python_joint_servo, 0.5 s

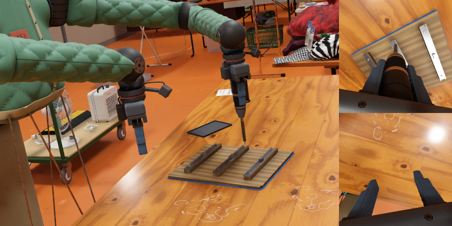R joints 95 54 -112 127 -100 74 44, 600 -212 202, 0 0 -100, 50 -87 0, 60. L joints 70 47 -80 107 75 -89 98, 743 207 185, 0 1 -100, 64 -77 -1, 35. Torso joints 758. Camera 1190 -1274 635, -41 87 -29, 91 38 -15
right.servo_j([1.649, 0.939, -1.953, 2.208, -1.739, 1.288, 0.761])
right.gripper.move(0.060)
left.servo_j([1.217, 0.823, -1.396, 1.866, 1.309, -1.553, 1.717])
left.gripper.move(0.035)
torso.move(0.758)

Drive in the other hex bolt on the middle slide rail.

left.servo_j([1.218, 0.822, -1.396, 1.864, 1.315, -1.556, 1.716])
left.gripper.move(0.025)
